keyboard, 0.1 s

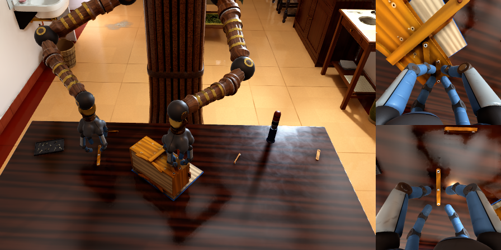R -443 1143 1136, 0 100 0, 80 0 -60, 57, tips 0 -38 179, 38 0 179, 0 38 179, -39 0 179. L -25 1036 944, 0 100 2, 52 -2 85, 25, tips 0 22 179, 22 0 179, 0 -22 179, -22 0 178. Base. Camera 1982, 1 66 75, 100 -2 0

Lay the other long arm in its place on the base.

R> x1 L> r4 z12 thumb 0 3 0 index 3 0 0 middle 0 -3 0 ring -4 0 0
